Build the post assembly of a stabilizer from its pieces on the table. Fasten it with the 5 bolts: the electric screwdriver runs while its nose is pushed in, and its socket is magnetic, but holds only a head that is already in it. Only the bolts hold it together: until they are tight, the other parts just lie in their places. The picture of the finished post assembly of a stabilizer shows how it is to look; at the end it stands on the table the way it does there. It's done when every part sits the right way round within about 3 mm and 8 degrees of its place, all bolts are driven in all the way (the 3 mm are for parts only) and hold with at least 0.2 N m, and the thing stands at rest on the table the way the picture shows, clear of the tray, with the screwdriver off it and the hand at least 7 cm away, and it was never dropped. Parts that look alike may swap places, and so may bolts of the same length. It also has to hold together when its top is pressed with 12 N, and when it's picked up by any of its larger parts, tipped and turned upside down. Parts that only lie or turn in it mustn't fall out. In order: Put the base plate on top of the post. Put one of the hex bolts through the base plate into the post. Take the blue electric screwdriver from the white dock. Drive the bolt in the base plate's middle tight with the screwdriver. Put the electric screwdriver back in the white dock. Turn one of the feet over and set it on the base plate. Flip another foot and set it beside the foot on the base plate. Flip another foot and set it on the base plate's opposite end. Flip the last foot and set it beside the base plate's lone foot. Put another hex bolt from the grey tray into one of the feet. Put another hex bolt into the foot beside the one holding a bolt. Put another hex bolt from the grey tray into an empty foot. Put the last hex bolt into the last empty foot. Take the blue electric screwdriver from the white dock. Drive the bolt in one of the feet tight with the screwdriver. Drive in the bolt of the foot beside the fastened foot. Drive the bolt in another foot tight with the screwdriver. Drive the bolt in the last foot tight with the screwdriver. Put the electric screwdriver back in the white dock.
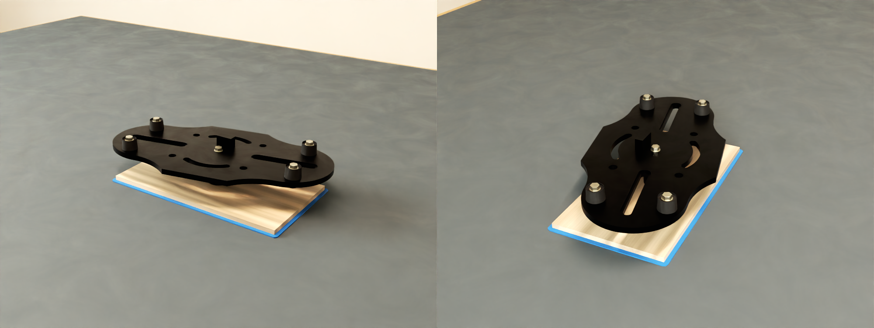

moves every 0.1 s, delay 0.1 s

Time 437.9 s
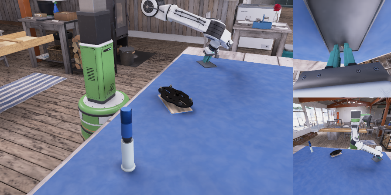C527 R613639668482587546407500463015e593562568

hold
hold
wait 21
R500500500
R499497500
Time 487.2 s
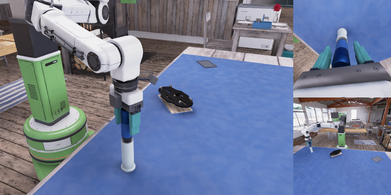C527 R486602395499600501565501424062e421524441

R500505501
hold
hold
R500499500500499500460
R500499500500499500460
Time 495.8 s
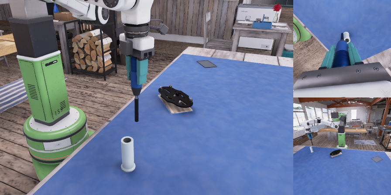C527 R495568410499600500567501426034e421504446

R525499546501497500500
R526501546501497500500
R527502545500498499500e517508494
R528504545500498499500
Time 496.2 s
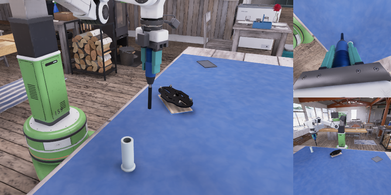C527 R506568429499600500570501429034e426503445

R527506544501497500500
R528507545
R528508546500498500500
R527509546500497500500
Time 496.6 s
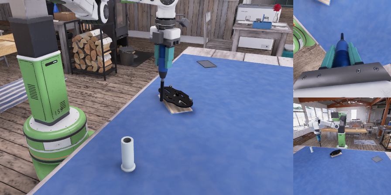C527 R518571448499600500572501431034e436505443

R525510544500497500500
R524513542500497499500
R523516541
R521517537501498500500
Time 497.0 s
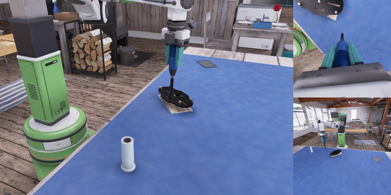C527 R529576466500600500575500434034e450506443

R519517532501498500500
R515516524500498500500
R511514519
R508511513500499500500
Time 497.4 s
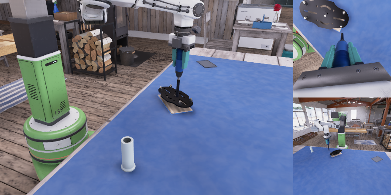C527 R537584480499600500577501436034e464510444

R505508507
R503504503
hold
hold
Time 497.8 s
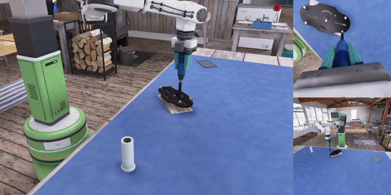C527 R539588484499600500577501437034e469512445

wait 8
R500499501
R501502501
R502504502
R503505503
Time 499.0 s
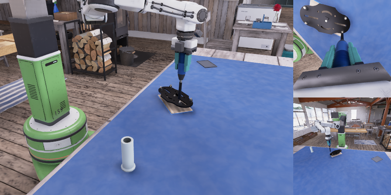C527 R539588484499600500577501437034e469512445

R502504503
R501504501
R500503500
R500502500
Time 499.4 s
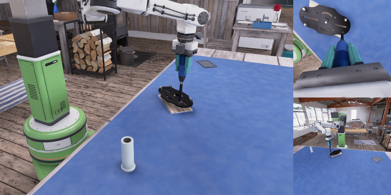C527 R540590485499600500577501437034e470513445

hold
R500500500
hold
hold
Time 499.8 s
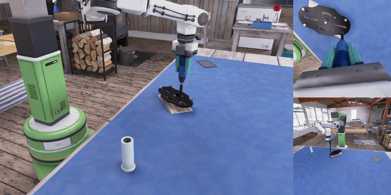C527 R540591485500600500577500437034e471514445

hold
hold
hold
R500500500
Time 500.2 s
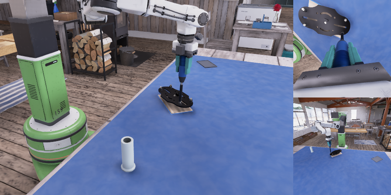C527 R541591485500600500577500437034e471514445

hold
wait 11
R500501500
R500502500
R500503500
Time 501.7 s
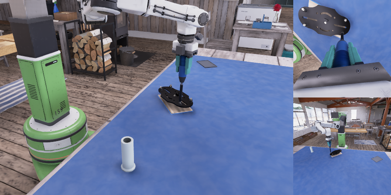C527 R541591485500600500577500437034e471514445

hold
R500502500
R500503500
hold
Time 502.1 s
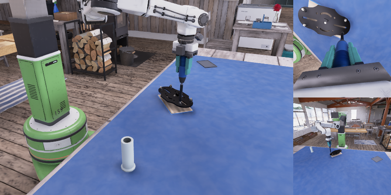C527 R541592485500600500577500437034e471514445

hold
hold
R500502500
hold
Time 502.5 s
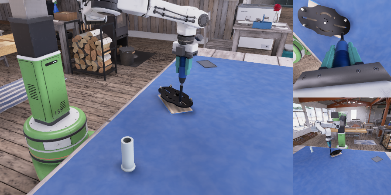C527 R541592485500600500577500437034e471514445

R500502500
R500502500
R500503500
hold
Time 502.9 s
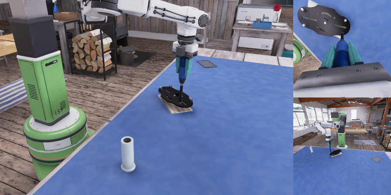C527 R541593485499600500577501437034e471515445

hold
hold
R499503500
hold
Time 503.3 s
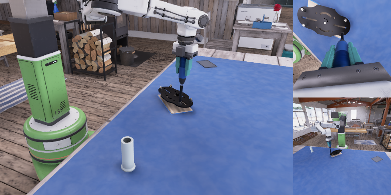C527 R541593485499600500577501437034e471515445

hold
R500502500
hold
R500503500
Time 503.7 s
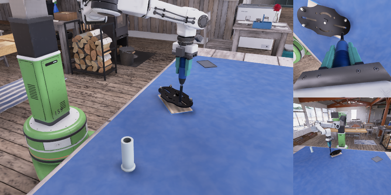C527 R541593485500600500577500437034e471515445

hold
hold
hold
R500503500
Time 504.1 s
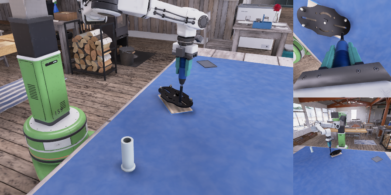C527 R541593485500600500577500437034e471515445

hold
hold
hold
R500503500
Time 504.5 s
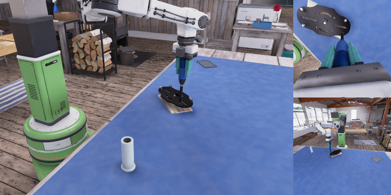C527 R541594485499600500577501437034e471515445

hold
hold
hold
R500503500
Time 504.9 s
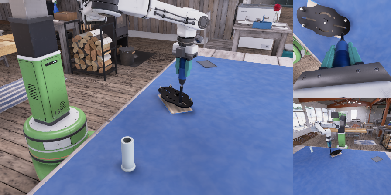C527 R541594485499600500577501437034e471515445

hold
hold
R500503500
hold
